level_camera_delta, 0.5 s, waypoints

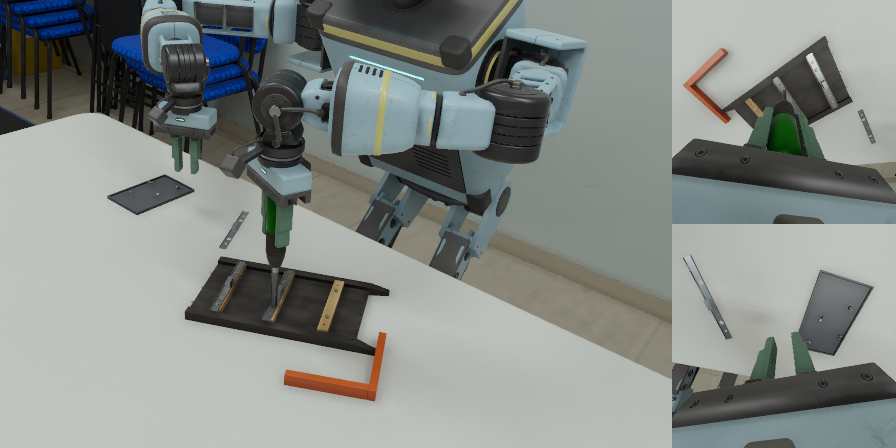R -247 613 1251, 0 100 0, -98 0 19, 22. L -48 541 900, -1 100 0, -53 0 85, 31. Base. Camera 1461, 4 50 87, 100 -8 0

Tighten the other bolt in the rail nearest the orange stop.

R500500500 L500502500500500500469
